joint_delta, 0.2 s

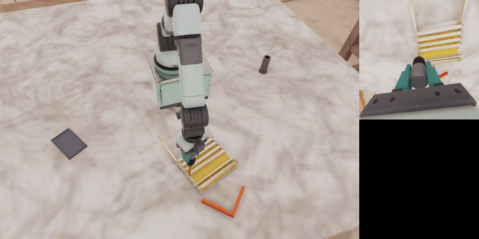R joints 8 34 -1 110 0 36 -29, 448 -95 194, -1 0 -100, -36 93 0, 36. Camera 901 -280 1010, -59 19 -78, 30 95 0

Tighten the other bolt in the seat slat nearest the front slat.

R500498500500500503500464
